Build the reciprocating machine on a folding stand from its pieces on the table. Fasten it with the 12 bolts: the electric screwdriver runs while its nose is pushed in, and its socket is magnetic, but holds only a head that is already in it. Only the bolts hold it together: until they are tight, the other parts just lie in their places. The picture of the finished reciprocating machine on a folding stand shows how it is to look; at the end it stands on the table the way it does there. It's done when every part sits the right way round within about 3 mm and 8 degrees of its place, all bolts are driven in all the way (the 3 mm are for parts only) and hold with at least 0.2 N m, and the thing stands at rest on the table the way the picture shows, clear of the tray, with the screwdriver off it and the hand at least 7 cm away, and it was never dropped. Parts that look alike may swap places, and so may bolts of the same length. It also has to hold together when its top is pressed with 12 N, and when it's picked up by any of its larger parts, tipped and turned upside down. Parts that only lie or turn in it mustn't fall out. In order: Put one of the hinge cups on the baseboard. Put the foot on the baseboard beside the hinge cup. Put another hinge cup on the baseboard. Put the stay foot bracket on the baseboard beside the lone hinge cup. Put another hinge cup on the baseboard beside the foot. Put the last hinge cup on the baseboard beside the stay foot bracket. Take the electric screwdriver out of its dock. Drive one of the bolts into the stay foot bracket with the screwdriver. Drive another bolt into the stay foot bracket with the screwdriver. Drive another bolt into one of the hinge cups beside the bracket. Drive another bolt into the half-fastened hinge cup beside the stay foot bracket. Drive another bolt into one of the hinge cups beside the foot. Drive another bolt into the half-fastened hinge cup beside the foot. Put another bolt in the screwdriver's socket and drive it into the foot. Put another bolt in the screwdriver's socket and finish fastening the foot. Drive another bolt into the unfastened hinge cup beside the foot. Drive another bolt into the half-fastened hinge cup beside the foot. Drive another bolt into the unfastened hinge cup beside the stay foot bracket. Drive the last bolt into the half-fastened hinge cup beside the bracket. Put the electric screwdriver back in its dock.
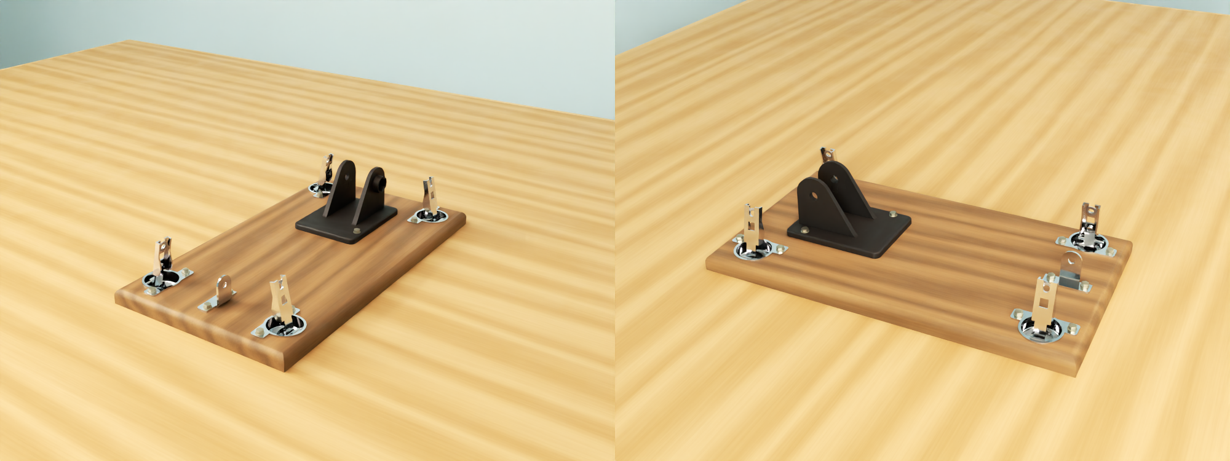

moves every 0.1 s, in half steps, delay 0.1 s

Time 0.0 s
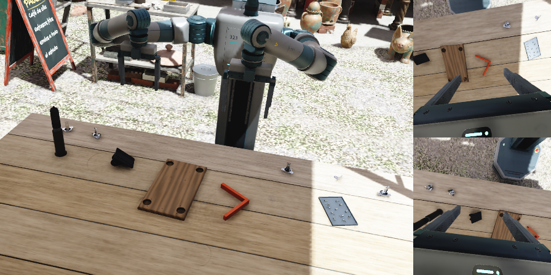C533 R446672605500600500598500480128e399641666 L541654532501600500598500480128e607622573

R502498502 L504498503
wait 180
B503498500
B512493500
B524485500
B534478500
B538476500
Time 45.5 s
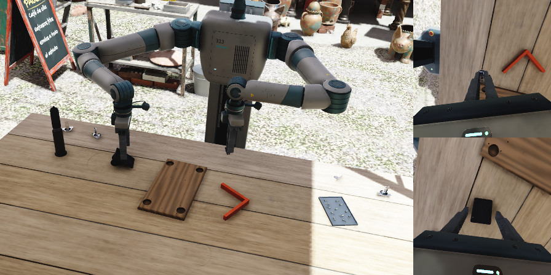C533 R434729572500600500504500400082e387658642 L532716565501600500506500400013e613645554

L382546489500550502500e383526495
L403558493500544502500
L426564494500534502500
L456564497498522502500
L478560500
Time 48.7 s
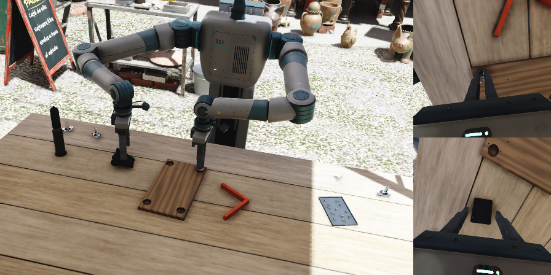C533 R434729572500600500504500400082e387659642 L510735563501600499473500404013e594656555

R504530503 L504506501
R504534503 L504508501
R502534500 L502508502
R500528500 L502510502
R500522502 L500510502
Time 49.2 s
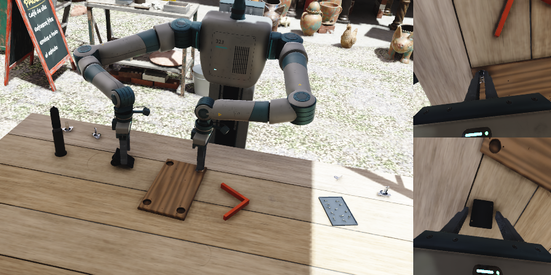C533 R435736572500600500504500400082e388661642 L510737563500600500473500404013e594657555

R502514502 L502512500
R502506500 L504512501
Re501496496 L504510501
hold
hold
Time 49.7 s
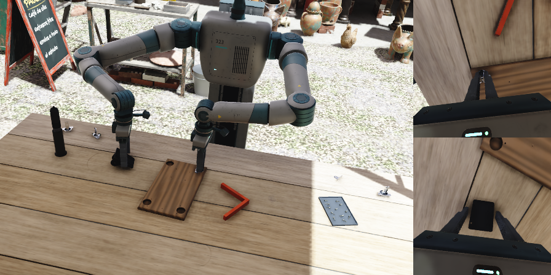C533 R434738572500600500504500400082e388662642 L510739563500600500473500404013e594659555

hold
hold
R502498502500500500460
R502498502500500500460
R502498502500500500460
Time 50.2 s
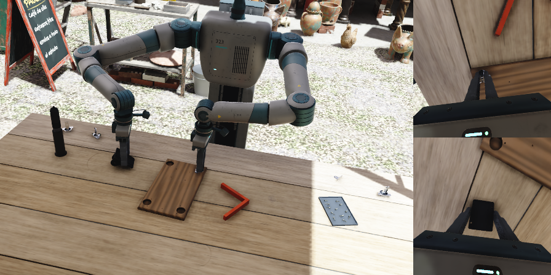C533 R434738572500600500504500400065e388661642 L510739563500600500473500404013e594659555

R502498500500500500490
R502498500500500500490
R502498500500500500490
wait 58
L504502501498500500514
R502490500 L504502501498500500512
R502480500
R504460501 L504502503
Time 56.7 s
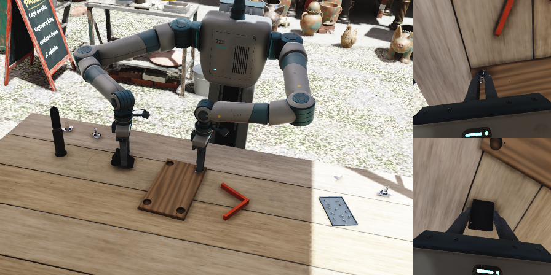C533 R434737572500600500504500400066e388661642 L510739563500600499473499404013e594659555

R504442499500502500500 L504500503
R510436500498510498500 L502492502
R514440501499520494500 L502486502
R524458503500530490500 L500470502
R530472502500540488500 L502454502500498500506
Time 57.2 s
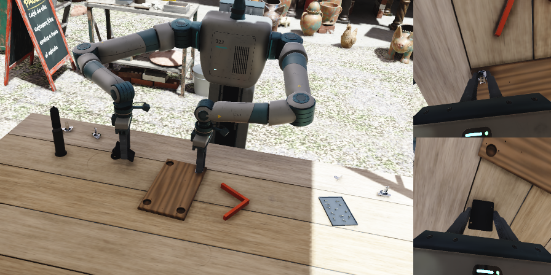C533 R436727571502600499497500400066e387658642 L510738563500600499473499404025e594658555

R534482503499546485500 L502442502502494502500
R534488503499548484500 L504440503503488505505
R534490503501548482500 L504448501502478509500e523476496
R536490503503548482500 L506462503504468513505
R536490503503548482500 L506472503505460515500
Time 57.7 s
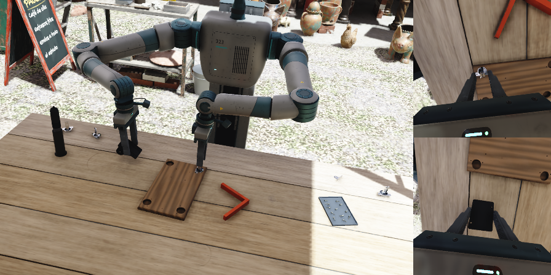C533 R442725571512599498467502405066e386658644 L510728563497600500480500402041e597653554

R536490503503548482500 L507480503509456518505
R536488501506548481500 L506484503511454518500
R536486503508548481500 L506486503510454520505
R536486503508548481500 L506486503511454518500
R536486501508548481500 L506486503513454519505
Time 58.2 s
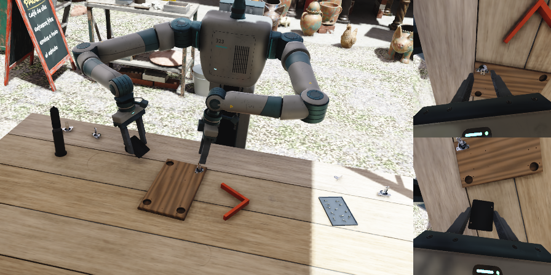C533 R448723572523597496439511421066e386659646 L511725563485599503510504401051e607656555

R536488501510548482500 L505486505515452517500
R536490501512548480500 L505486505517454520500
R536492501512546480500 L506484503517454518500
R536492501512546480500e500504502 L505484505519454518500e549520510
R536492501514546480500 L507484503519454518500
